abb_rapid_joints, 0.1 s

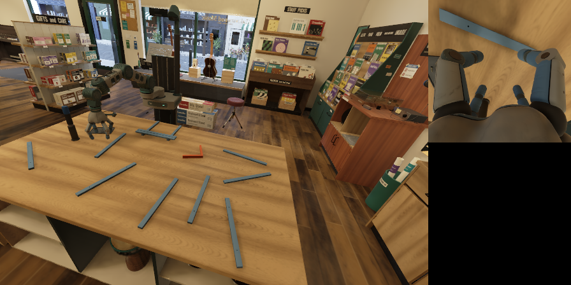R joints 7 4 57 58 0 64 14, 731 -115 74, 0 0 -100, 90 -43 0, 96, tips 0 -56 157, 60 0 158, 0 59 158, -58 0 158. Torso joints 563. Base. Camera 1686 661 695, -86 -4 -51, -10 99 10
MoveAbsJ [6.6,4.1,57.4,58.0,0.1,64.4,14.2], vmax, fine, tool0;
g_MoveTo 96.3;
Set_thumb [0.0,-55.8,157.4];
Set_index [60.2,0.0,157.7];
Set_middle [0.0,59.5,157.5];
Set_ring [-58.5,0.0,157.5];
Set_torso [563.3];
Set_base [0.0,0.0,0.0];

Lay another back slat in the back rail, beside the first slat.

MoveAbsJ [5.5,4.9,56.9,57.9,0.2,64.9,20.9], vmax, fine, tool0;
g_MoveTo 74.7;
Set_thumb [0.0,-43.8,157.4];
Set_index [48.3,0.0,157.7];
Set_middle [0.0,47.5,157.5];
Set_ring [-46.5,0.0,157.5];
